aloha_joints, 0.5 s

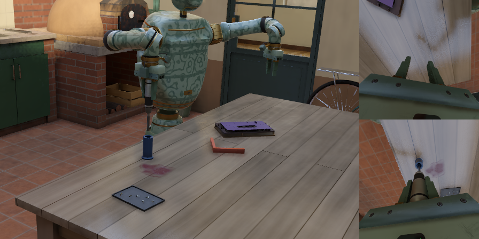R joints 113 68 -96 66 -129 120 34, 510 -557 256, 0 -1 -100, 97 24 0, 31. L joints 123 61 -109 113 -112 105 -93, 454 300 242, 0 -1 -100, -94 34 0, 43. Torso joints 279. Base. Camera 1784 -1608 692, -69 66 -30, 68 73 5
[2.154, 1.073, -1.904, 1.976, -1.960, 1.840, -1.631, 0.39, 1.966, 1.181, -1.676, 1.154, -2.251, 2.095, 0.587, 0.28, 0.279, 0.000, 0.000, 0.000]

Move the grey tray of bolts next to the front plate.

[2.154, 1.064, -1.902, 1.977, -1.959, 1.842, -1.624, 0.39, 1.964, 1.177, -1.677, 1.138, -2.248, 2.093, 0.577, 0.19, 0.279, 0.002, -0.009, -0.003]
